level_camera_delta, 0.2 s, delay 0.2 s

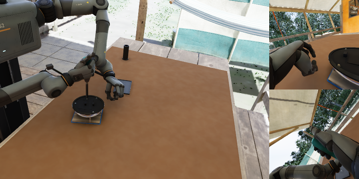R -156 446 920, 24 -33 91, 94 -15 -30, 0, tips 72 93 78, 24 39 91, 6 28 77, -12 26 71. L -41 662 886, 1 76 -65, -74 44 51, 1, tips 17 -34 107, 25 -59 109, 6 -44 75, -13 -40 67. Base. Camera 1478, 6 55 83, 99 -10 0

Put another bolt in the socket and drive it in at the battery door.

R500502500499500500500t495502501i500499492m500502493r500502494 L500500500500500500499t500500500i500500500m500500499r500500499 B500500500
